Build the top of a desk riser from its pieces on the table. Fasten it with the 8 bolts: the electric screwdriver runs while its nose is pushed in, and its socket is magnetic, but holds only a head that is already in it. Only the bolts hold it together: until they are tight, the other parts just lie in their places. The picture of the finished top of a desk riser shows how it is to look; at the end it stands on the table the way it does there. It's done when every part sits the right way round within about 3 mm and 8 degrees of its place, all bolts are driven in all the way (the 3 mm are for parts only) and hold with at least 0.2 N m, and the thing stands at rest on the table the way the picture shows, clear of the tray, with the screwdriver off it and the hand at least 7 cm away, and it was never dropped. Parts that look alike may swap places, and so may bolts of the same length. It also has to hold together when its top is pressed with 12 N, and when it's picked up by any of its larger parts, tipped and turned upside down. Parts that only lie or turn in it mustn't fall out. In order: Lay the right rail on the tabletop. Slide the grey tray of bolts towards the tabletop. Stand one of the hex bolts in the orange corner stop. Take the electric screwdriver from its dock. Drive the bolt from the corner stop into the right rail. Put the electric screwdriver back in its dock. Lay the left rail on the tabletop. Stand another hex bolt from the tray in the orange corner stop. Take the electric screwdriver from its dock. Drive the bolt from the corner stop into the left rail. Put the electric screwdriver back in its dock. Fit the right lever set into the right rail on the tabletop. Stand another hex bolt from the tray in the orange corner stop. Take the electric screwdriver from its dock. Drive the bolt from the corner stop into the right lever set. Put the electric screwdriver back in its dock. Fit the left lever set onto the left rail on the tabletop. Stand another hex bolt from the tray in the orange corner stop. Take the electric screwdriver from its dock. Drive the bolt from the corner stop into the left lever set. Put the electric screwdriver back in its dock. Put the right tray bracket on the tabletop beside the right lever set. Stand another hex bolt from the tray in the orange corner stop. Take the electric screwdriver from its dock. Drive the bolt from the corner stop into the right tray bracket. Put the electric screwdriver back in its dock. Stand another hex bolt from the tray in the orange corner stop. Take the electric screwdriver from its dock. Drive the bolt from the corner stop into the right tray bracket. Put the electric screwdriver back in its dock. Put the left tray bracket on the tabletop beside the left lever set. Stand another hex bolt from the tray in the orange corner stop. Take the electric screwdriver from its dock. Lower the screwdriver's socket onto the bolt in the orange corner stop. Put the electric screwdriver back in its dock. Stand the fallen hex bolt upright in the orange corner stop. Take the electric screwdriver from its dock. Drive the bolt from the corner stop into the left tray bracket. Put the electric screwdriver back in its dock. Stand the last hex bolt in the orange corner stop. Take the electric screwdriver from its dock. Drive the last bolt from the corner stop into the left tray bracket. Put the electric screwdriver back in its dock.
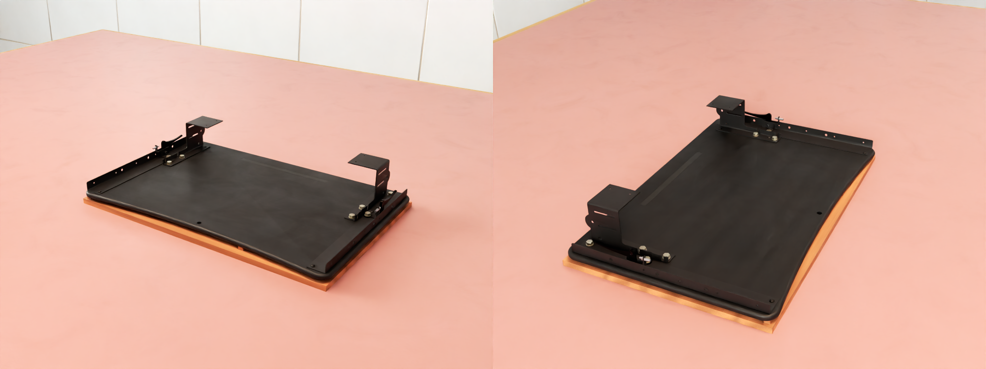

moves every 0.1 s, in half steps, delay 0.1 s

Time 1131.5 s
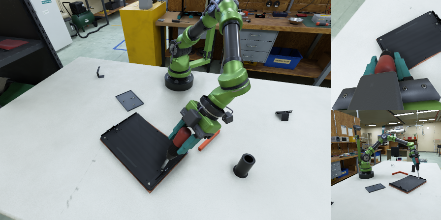C543 R503596316443580481456490589041e545529401

R506480501
hold
hold
hold
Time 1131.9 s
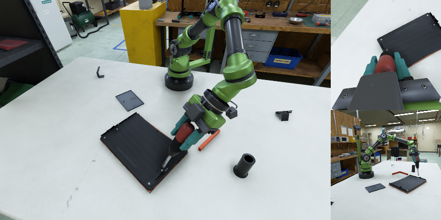C543 R505593316443580481456490589041e545528402

R502498501
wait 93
R498496499
R496482500500500496500
R489470498502500489500
R472470492506500478500
